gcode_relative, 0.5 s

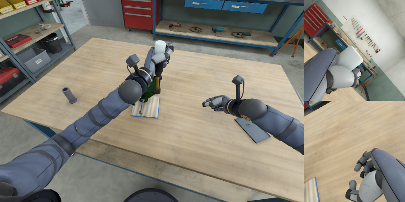R 556 -187 146, 28 75 -61, 74 -57 -36, 11, tips 17 28 106, 18 66 107, 6 44 74, -10 40 66, -21 39 60. L 578 -21 382, 42 -90 7, -89 -43 -16, 0, tips 37 -65 102, 19 -34 73, 6 -33 72, -8 -28 69, -21 -28 68. Base. Head 7 50. Camera 126 9 637, 64 8 -77, 12 -99 0

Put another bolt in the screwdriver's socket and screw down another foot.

T1 G91 G1 X-2.6 Y-52.1 Z-15.8 A-5.4 B6.8 C-19.4 S11.0
T2 G91 G1 X-0.7 Y-0.3 Z-1.0
T2 M100 (ring) 0.0 -0.1 0.9
